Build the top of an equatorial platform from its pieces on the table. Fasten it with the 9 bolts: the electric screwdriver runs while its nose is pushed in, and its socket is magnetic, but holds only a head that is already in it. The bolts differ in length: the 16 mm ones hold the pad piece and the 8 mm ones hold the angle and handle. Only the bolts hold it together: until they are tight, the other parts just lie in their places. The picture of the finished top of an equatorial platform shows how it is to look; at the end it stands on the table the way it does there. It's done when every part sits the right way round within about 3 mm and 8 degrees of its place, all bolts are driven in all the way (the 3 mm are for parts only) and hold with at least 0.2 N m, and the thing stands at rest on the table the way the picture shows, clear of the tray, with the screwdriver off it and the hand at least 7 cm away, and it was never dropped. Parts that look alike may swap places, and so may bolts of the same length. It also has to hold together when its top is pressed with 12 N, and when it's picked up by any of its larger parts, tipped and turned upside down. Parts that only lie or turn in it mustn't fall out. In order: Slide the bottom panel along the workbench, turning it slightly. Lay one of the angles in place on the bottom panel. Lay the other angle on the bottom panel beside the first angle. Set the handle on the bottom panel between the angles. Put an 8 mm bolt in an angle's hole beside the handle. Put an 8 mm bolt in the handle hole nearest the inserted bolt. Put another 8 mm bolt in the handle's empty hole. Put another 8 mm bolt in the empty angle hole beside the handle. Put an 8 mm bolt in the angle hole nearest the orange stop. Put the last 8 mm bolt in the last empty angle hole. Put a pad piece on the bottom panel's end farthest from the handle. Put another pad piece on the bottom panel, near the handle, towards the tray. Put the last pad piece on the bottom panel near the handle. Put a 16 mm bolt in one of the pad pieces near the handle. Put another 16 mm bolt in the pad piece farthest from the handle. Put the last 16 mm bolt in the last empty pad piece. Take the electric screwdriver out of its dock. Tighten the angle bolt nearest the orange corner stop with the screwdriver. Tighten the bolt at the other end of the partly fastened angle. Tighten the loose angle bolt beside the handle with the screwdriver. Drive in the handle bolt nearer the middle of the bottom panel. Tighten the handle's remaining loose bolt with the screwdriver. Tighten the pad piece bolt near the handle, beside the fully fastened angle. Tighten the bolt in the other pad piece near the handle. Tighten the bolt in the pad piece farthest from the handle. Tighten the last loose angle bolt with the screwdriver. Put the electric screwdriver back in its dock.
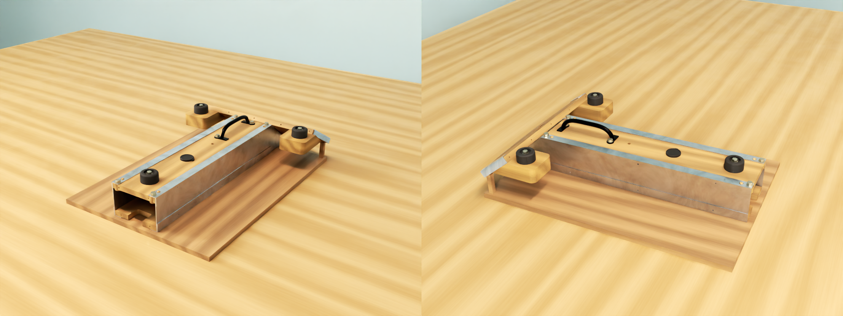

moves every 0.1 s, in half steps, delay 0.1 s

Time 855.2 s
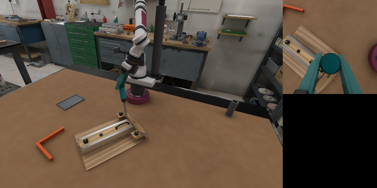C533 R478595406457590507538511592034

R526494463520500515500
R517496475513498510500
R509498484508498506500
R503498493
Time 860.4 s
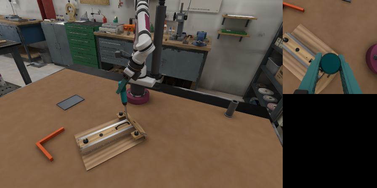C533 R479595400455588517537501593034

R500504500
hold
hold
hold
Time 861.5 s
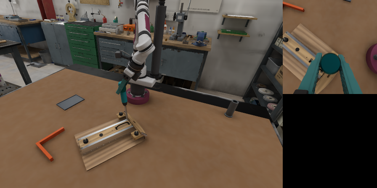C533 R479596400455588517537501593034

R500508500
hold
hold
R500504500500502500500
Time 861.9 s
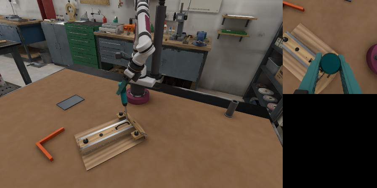C533 R479597400455588517536501593034

hold
R500500500
R499496502
hold
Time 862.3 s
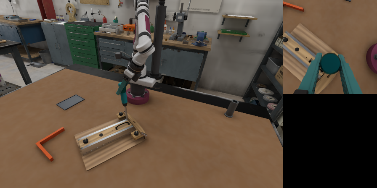C533 R479596400455588517537501593034

hold
R500500500
hold
hold
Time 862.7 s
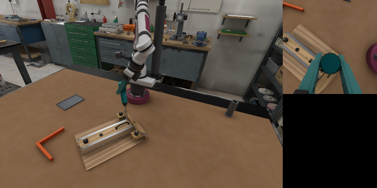C533 R479596400455588517537501593034

hold
hold
hold
hold
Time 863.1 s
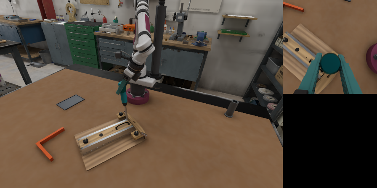C533 R479596400455588517537501593034

hold
hold
hold
R500498500
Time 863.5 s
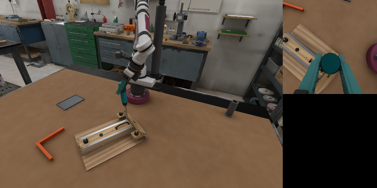C533 R479596400455588517537501593034

R501496498502500501500
R506496496505500504500
R514496493505500509500
R519496491506500511500
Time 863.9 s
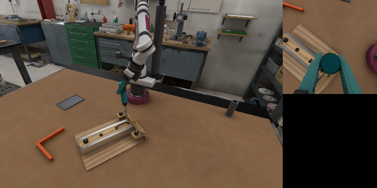C533 R479596400454587518537500593034

R520496489506500511500
R516496492505500509500
R511494494504500506500
R506496496
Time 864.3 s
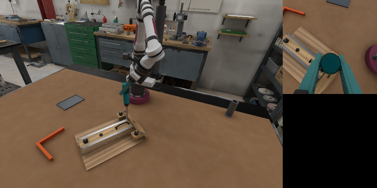C533 R483595398447582522537500593034

hold
hold
R502502501
hold
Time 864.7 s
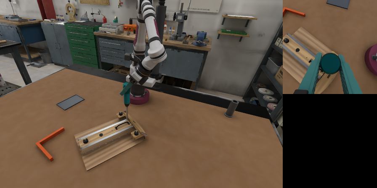C533 R484595398446581523537499593034

hold
hold
hold
hold
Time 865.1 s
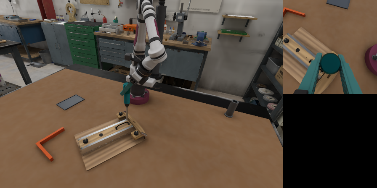C533 R484595398445581522537499593034

hold
hold
hold
hold
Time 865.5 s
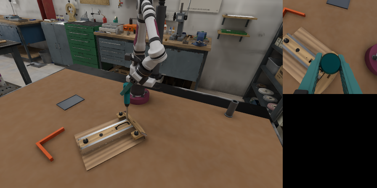C533 R484595398445581522537499593034

hold
hold
hold
hold
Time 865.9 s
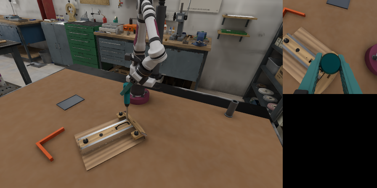C533 R484595398445581522537499593034

hold
hold
hold
hold
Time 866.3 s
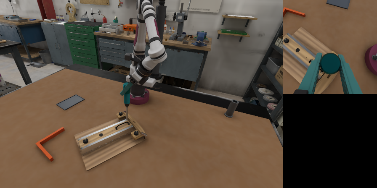C533 R484595398445581522537499593034

hold
R500504500
R497510501
R497510501
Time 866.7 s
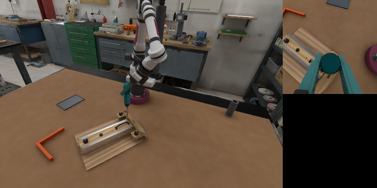C533 R484595398445581522537499593034

R499508502
hold
hold
hold
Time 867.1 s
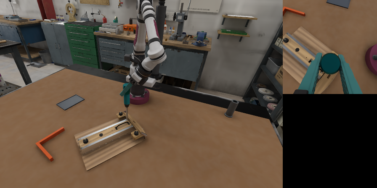C533 R484596398446581522537499593034

hold
hold
hold
hold
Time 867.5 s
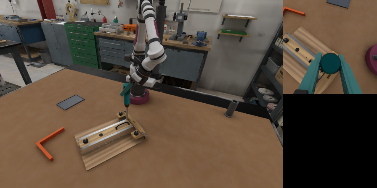C533 R484596398446581522537499593034

R500506500
hold
hold
hold
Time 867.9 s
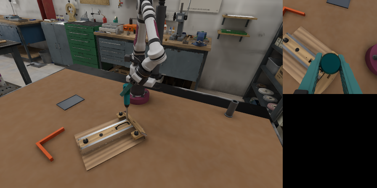C533 R484597398446581522537499593034

hold
hold
hold
hold
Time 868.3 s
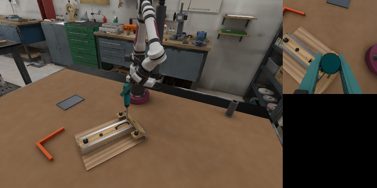C533 R484597398446581522537499593034

hold
hold
hold
hold
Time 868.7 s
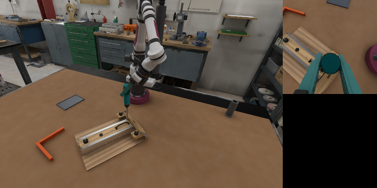C533 R484597398446581522537499593034

hold
hold
hold
hold
